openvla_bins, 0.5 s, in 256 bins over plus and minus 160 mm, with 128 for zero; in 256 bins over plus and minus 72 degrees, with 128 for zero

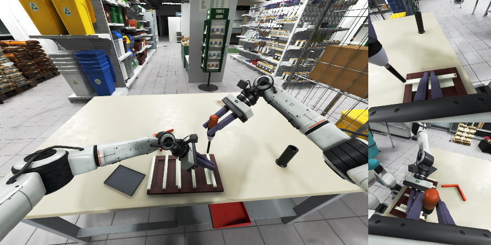R 103 27 522, -74 62 25, -25 -60 76, 36. L 123 197 559, 74 51 43, 4 61 -79, 8. Base. Head -4 38. Camera 537, 0 -79 -61

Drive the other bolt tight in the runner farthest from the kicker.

128 129 127 128 128 128 51 128 128 128 128 128 128 18 128 128 128 128 128
